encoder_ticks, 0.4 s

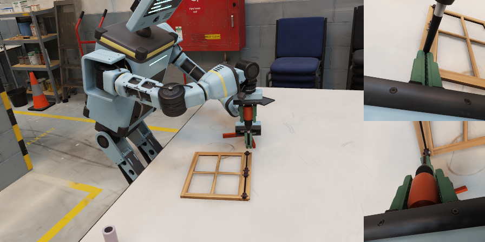R joints 103 16 -71 70 -106 101 128, 597 -104 175, -1 -1 -100, -98 -22 1, 38. L joints 69 10 -56 64 -80 36 -67, 593 -93 47, 25 -91 -35, -96 -27 0, 2. Torso joints 419. Base. Camera 908 -1286 755, -42 81 -42, 91 41 -11
3225,2235,1243,2849,838,3201,3504,38,2828,2158,1409,2774,1136,2457,1284,2,419,0,0,2048

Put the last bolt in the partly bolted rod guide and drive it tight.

3229,2240,1235,2854,848,3192,3371,0,2828,2159,1409,2775,1137,2457,1283,3,420,0,0,2048
